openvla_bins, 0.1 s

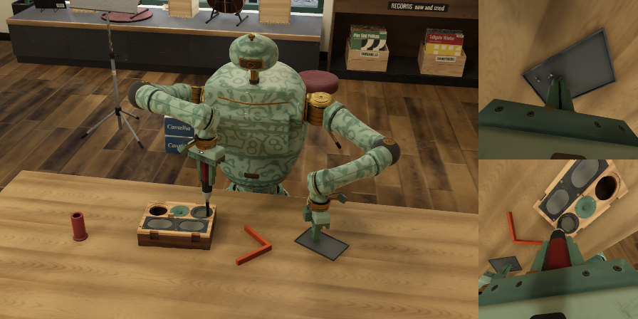R -102 61 1658, -1 87 49, -80 -30 52, 31. L 246 252 1714, -1 87 50, 14 50 -86, 2. Base. Camera 1089, 1 -87 -50

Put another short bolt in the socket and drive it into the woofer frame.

129 128 129 128 128 128 50 128 128 128 128 128 128 7 128 128 128
